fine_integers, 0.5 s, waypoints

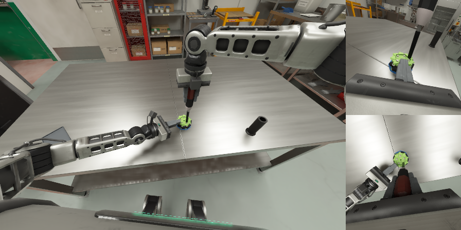R 475 -32 196, 0 0 -100, 20 -98 0, 30. L 463 12 45, 56 -80 -21, -82 -58 0, 0. Base. Head 5 50. Camera 117 7 512, 64 6 -77, 9 -100 0
47457,-3188,19589,31235,3095,-23,2955,46308,1239,4492,18407,-9554,14914,0,0,0,0,880,8738

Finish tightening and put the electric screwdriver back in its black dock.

47350,-3104,18625,31205,3140,58,1965,46296,1239,4500,18387,-9479,14972,30,-3,2,0,878,8613
